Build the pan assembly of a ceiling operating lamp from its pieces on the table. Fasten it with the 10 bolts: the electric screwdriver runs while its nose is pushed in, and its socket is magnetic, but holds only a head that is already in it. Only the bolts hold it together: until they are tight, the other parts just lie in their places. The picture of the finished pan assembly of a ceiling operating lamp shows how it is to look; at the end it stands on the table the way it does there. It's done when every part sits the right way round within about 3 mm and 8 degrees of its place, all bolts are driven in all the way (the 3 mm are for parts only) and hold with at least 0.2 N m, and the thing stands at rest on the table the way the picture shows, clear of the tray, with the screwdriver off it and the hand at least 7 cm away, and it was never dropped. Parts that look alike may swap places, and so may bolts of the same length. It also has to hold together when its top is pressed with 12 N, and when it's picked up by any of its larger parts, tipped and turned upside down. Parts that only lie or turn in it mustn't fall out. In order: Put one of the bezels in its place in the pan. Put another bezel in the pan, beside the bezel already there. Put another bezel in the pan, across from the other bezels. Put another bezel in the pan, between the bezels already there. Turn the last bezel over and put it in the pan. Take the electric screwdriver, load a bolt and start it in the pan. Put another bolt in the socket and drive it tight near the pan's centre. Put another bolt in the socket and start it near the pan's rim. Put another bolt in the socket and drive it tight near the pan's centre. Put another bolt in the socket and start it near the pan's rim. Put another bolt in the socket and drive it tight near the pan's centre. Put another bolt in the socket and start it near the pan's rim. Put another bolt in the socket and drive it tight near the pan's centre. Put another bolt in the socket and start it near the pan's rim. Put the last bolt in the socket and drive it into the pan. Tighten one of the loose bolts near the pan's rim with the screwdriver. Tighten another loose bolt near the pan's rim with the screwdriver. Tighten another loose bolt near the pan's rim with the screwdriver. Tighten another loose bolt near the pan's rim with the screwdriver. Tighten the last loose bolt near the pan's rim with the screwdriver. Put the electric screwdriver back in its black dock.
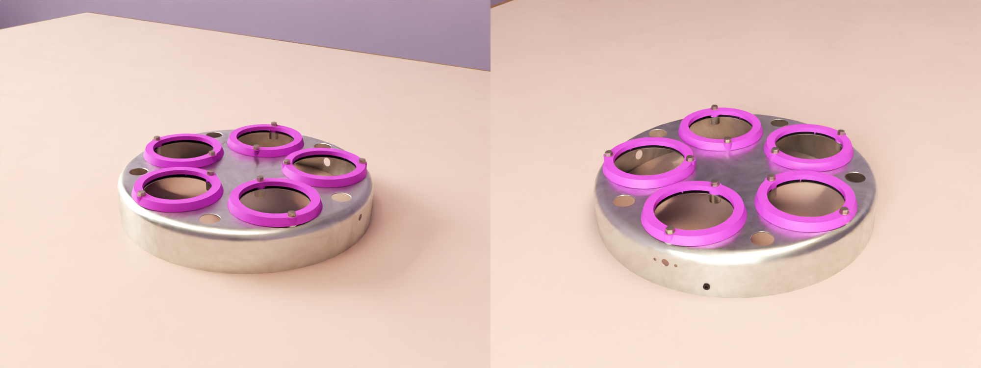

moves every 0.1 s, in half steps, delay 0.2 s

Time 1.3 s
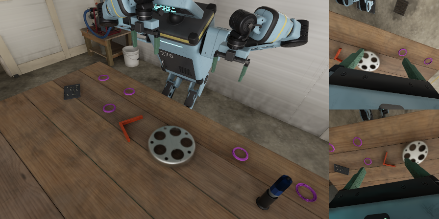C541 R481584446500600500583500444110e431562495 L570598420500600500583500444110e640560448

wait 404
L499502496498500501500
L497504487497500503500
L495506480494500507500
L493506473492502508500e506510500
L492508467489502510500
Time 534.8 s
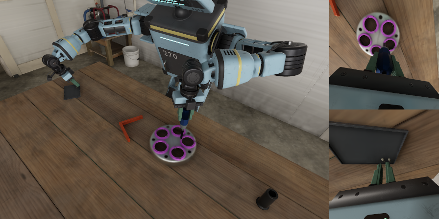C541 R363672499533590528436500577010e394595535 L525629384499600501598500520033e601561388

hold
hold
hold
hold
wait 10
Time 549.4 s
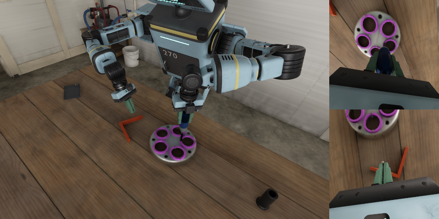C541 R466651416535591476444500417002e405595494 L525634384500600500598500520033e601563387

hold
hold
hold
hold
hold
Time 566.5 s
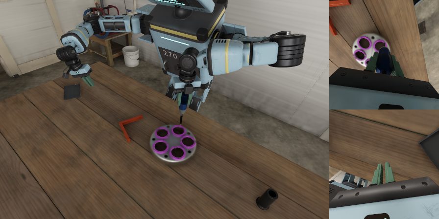C541 R396653474535593510409531528008e393588542 L526629408500600500598500520033e598554389

R418518568527536507500
R419518564527534509500
R424520561524532510500e499500487
R436526554520528509500
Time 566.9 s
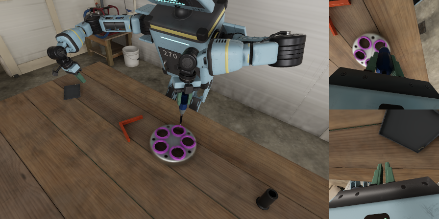C541 R378657489535592519421518558008e394589545 L526629408500600500598500520033e598554389

R450530543516522508500
R467538531513514505500
R481538516507508504500
R492536508
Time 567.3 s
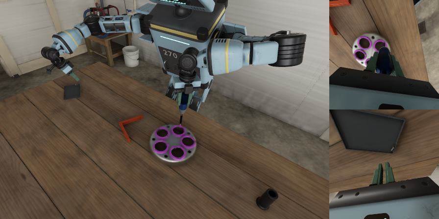C541 R364663501534590526435503576008e394590542 L526629408500600500598500520033e598554389

R498528501
R500520500
R500512500
R500506500
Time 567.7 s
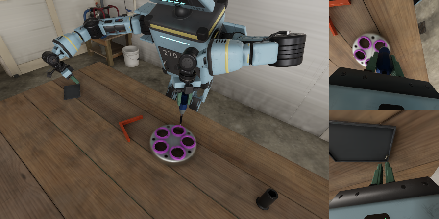C541 R361670503534590527437500578008e394594538 L526629408500600500598500520033e598554389

hold
hold
hold
hold
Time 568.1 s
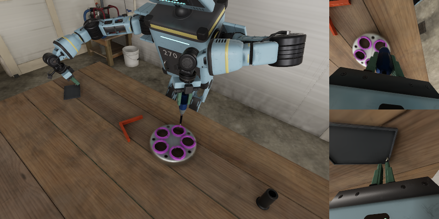C541 R361672503534590527437500578008e394594538 L526629408500600500598500520033e598554389

R500500500
hold
hold
hold
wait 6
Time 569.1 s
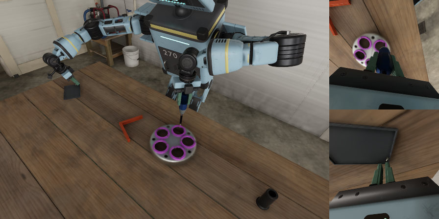C541 R361672503534590527437500578008e394594538 L526629408500600500598500520033e598554389

hold
hold
hold
hold
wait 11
